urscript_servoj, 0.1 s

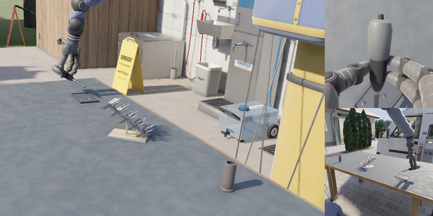R joints 64 74 -98 66 -48 -5 -127, 628 -934 114, 12 -20 -97, -85 -52 0, 25, tips 0 -25 176, 15 22 177, -15 22 177. Torso joints 945. Base. Camera 1359 998 657, -54 -78 -32, -84 54 8
servoj([1.1084, 1.2991, -1.7106, 1.1570, -0.8326, -0.0838, -2.2128])
rq_move(214)
set_thumb([0.000, -0.025, 0.176])
set_index([0.015, 0.022, 0.177])
set_middle([-0.015, 0.022, 0.177])
set_torso([0.945])
set_base([0.000, 0.000, 0.0000])

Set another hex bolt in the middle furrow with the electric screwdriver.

servoj([1.0635, 1.2715, -1.7155, 1.1261, -0.7783, -0.0794, -2.2016])
rq_move(239)
set_thumb([0.000, -0.006, 0.169])
set_index([0.015, 0.006, 0.171])
set_middle([-0.015, 0.007, 0.172])
